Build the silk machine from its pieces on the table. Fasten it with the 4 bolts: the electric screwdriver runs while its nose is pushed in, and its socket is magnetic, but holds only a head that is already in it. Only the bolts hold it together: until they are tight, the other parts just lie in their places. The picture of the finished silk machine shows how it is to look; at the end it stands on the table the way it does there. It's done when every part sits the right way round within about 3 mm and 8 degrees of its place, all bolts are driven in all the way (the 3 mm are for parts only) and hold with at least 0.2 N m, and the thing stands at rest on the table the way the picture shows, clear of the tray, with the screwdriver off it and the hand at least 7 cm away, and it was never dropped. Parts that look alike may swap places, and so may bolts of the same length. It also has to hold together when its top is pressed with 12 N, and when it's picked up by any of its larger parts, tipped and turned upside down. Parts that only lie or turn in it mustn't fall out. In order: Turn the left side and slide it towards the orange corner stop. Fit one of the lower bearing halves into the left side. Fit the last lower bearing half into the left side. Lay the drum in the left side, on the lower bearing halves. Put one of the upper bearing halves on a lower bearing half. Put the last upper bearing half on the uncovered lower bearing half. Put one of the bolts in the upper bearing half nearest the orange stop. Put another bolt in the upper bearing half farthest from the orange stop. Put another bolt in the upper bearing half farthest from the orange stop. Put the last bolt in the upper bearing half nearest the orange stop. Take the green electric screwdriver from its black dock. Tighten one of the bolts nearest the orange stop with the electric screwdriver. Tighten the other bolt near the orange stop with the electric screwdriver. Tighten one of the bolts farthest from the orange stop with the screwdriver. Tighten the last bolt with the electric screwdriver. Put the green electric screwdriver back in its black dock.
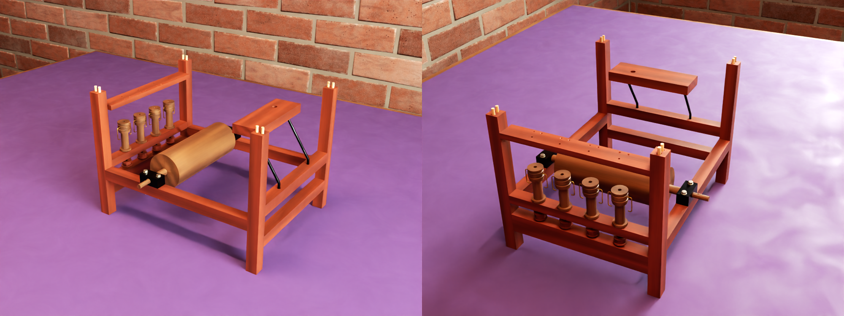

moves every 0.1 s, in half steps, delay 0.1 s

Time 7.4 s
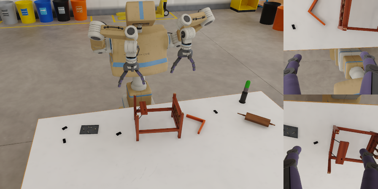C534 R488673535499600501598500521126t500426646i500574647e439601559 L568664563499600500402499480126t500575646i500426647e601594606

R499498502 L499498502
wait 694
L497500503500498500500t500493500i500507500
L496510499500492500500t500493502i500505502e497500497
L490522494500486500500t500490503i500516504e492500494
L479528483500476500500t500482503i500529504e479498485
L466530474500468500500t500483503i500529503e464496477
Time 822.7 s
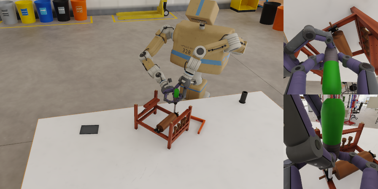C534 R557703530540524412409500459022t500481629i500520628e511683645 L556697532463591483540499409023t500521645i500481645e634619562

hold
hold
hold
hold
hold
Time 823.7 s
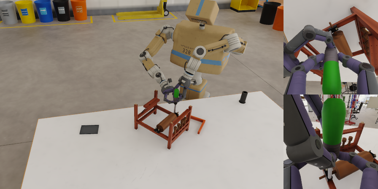C534 R557703530540524412409500459022t500481629i500520628e511683645 L556697532463591483540499409023t500521645i500481645e634619562

R501488502 L501494502
R501488502 L501492502
hold
hold
R501496502i500480489 L502502501
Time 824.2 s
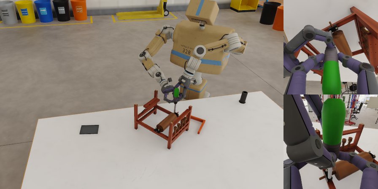C534 R557702530540524412409500459022t500481629i500520628e510682645 L556696532463592483540499409023t500521645i500481645e634618563

R501500502 L502504501
R502500501 L502506501
R502502501 L503506503
L503506503
R501502502 L501506504
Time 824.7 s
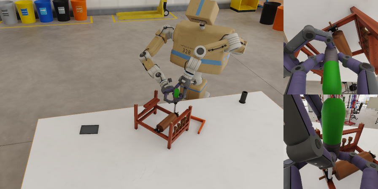C534 R557703529540524411409500459022t500481629i500520628e511683645 L556696532463591483540499409023t500521645i500481645e634618562

hold
L503504503
hold
hold
hold
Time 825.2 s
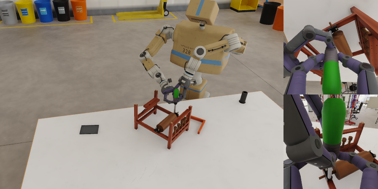C534 R557704529540524412409500459022t500481629i500519628e511683645 L556697532463591483540499409023t500521645i500481645e634619562

hold
hold
hold
hold
hold
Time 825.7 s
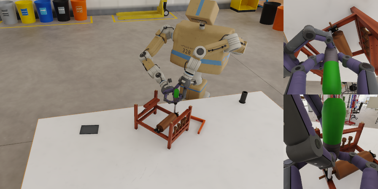C534 R557704529540524412409500459022t500481629i500519628e511683645 L556697532463591483540499409023t500521645i500481645e634619562

hold
hold
Rt500513494
hold
hold
